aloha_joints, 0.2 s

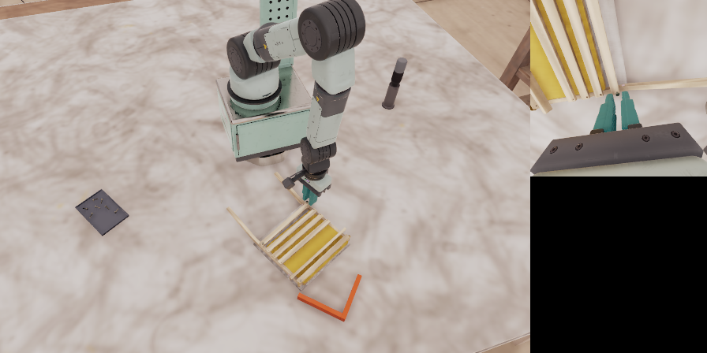R joints -15 47 1 137 10 -4 -110, 294 53 53, 0 0 -100, -90 -43 0, 14. Camera 901 -280 1010, -59 19 -78, 30 95 0
[-0.261, 0.821, 0.016, 2.397, 0.174, -0.078, -1.914, 0.15]

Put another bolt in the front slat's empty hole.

[-0.261, 0.825, 0.017, 2.397, 0.173, -0.083, -1.913, 0.15]
